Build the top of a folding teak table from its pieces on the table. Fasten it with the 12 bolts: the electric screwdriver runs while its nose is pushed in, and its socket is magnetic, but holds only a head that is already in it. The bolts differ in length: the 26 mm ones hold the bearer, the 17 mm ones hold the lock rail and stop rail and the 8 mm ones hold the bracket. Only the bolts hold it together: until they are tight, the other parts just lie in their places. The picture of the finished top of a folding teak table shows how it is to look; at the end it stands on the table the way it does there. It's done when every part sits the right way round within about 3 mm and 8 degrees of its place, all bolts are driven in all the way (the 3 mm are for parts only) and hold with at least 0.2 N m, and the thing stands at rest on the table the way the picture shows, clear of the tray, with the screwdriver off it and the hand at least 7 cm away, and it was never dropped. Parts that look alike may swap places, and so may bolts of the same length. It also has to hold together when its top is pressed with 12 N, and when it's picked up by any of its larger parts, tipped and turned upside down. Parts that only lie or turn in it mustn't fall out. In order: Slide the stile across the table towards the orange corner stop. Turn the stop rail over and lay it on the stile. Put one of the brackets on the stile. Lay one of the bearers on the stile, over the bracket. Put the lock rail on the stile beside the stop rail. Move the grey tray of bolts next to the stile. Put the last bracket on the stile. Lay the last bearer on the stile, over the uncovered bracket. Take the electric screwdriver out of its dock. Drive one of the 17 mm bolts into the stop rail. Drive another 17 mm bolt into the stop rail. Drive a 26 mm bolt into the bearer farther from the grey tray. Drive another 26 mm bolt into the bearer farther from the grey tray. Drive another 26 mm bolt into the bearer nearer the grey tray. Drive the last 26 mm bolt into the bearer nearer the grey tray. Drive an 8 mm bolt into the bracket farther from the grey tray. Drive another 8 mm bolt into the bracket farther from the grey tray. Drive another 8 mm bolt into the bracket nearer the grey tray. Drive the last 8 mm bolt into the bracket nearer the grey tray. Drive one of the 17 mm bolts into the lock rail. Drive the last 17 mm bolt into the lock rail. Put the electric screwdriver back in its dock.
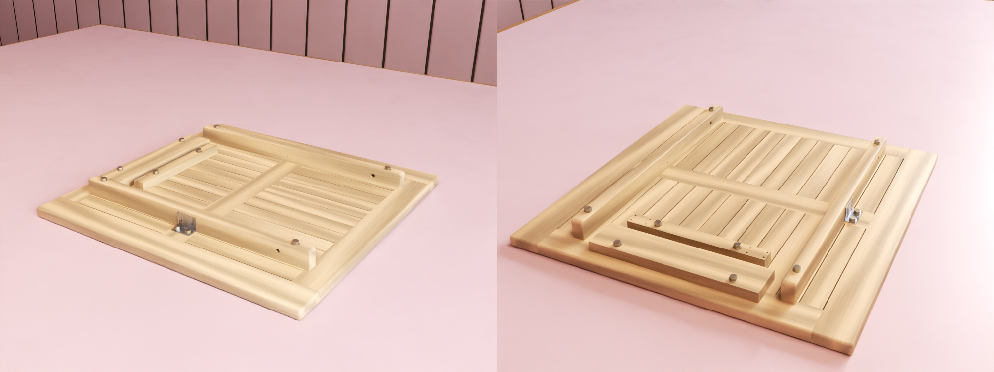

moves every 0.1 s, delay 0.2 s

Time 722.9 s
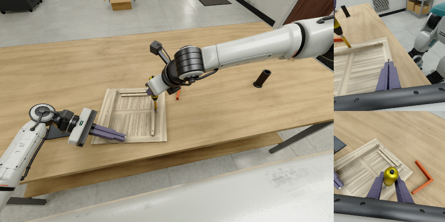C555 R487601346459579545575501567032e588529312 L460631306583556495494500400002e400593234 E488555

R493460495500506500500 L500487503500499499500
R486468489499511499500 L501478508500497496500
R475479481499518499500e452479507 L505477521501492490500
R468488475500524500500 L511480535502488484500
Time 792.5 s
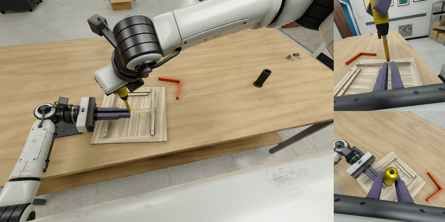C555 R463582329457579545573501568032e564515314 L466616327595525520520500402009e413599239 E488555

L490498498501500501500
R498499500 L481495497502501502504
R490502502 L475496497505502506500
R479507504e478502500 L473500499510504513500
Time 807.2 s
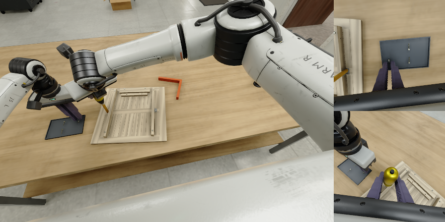C555 R432601340458578546574501567032e534529310 L403632331500600499403500474010e393571256 E488555

hold
hold
hold
hold
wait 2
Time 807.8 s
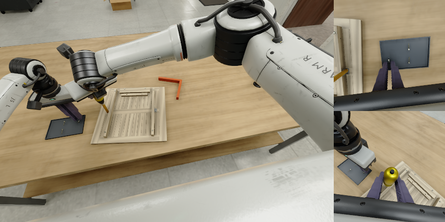C555 R432601340458578546574501567032e534529310 L403632331500600499403500474010e393572256 E488555

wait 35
L500501500500501500500
L500504500500503500500
R500500501 L501506500499503500500
R500501502 L501506500499502500500
L500503501500501500500
R501500498 L500502500500501500496
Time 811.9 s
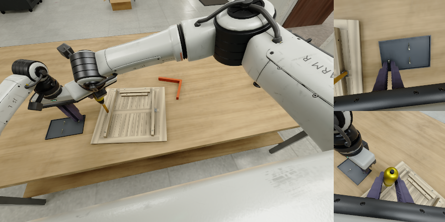C555 R432601340458578546574501567032e534529310 L403634331500600498403500478010e394572257 E488555

hold
R501500501
hold
R500501500 L500501500500500500497
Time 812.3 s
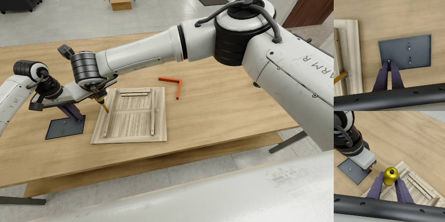C554 R432601340458578546575501567032e534529310 L403635331500600498402500479010e394572257 E488555

hold
hold
R500503499499500500500 L500499500
R500505499 L500495500
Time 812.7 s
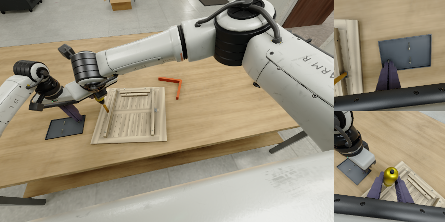C554 R433601340458578546575500567032e534529310 L403635331500600499402500479002e394572257 E488555

R500506499 L500484498501499500500
L499472495501497499500e487486496
L497473486501492495500
L494483472502485491500
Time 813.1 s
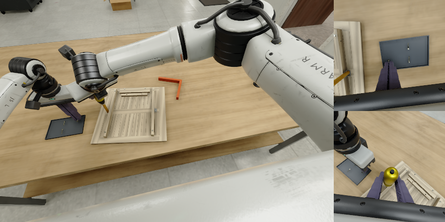C554 R432602340458578547575500567032e534530310 L403630331500600500403500478002e393572256 E488555

L492493461502479488500
L491497457501476486500
L492499456500476485500
L493500457499476485500
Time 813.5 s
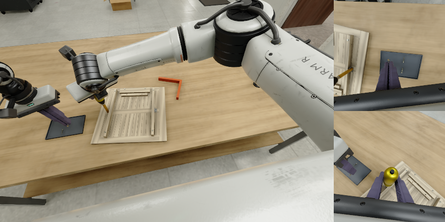C554 R432602340458578547575501567032e534530311 L400623318513599505412513455002e383570244 E488555

L497499465498477484500
L502499476498478484500
R499505500 L506499486497478485500
L510499493495479485500
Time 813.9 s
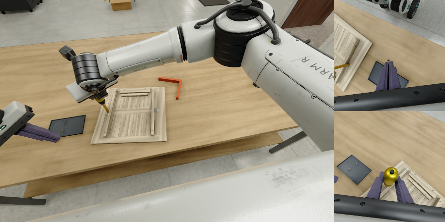C554 R433602340458578546575500567032e534530311 L398623301532594512438530427002e375566220 E488555

L513499500495480484500
R500504500 L516499505494480483500e504510495
L521498512493480483500
L527497522492481483500
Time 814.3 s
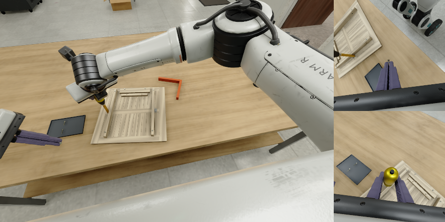C554 R432602340458578546575500567032e533530310 L403622299548586518472535410002e374564211 E488555

L530497528491482482500
L531496531491482481500
L531496531490482481500
L531496531489483481500
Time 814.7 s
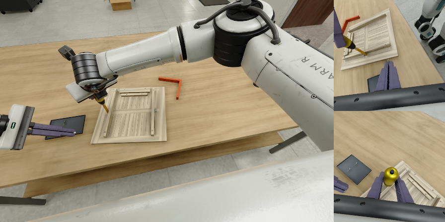C554 R432602340458578546575500567032e533530310 L413620307562575523503527404002e377572216 E488555

L527500527490486484500
L520505521492490488500
L512512512495494492500
L505519505
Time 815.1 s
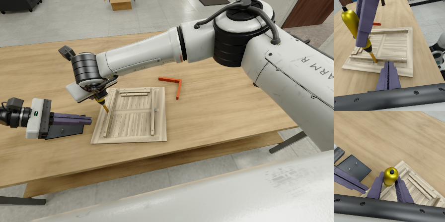C554 R432602340458578546575500567032e533530310 L428620321575559529533504406002e384580225 E488555

L501520501
L501517500
L500513500
L499509500
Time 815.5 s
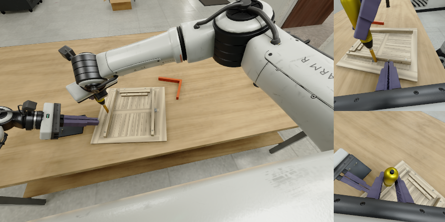C554 R433602340458578546575500567032e533530310 L430627323577556530537500407002e388584228 E488555

L499506500
L499504500
hold
hold
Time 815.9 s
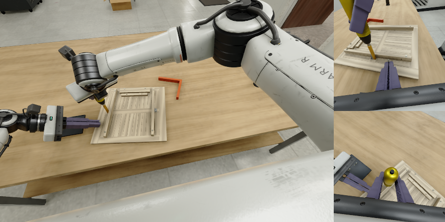C554 R433602340458578546575500567032e533530310 L430630323577556530537500407002e389585228 E488555

hold
hold
hold
hold
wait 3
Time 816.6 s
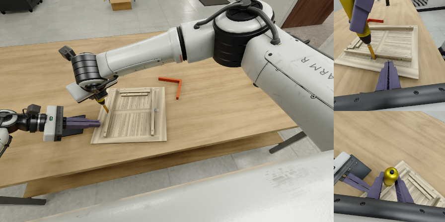C554 R432602340458578546575500567032e533530310 L430630323577556530537500407002e389585228 E488555

hold
hold
hold
hold
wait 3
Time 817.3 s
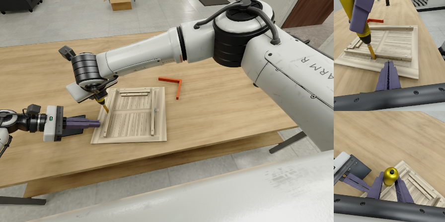C554 R432602340458578546575500567032e533530310 L430630323577556530537500407002e389585228 E488555

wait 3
R500504500
hold
R500505500
hold
R500505500
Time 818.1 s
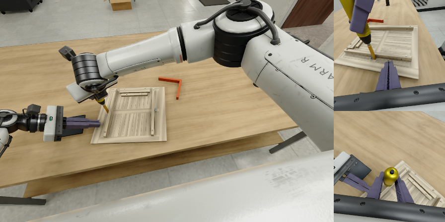C554 R432602340458578546575500567032e533530311 L430630323577556530537500407002e389585228 E488555

R500505500
hold
R500505500
R500505500
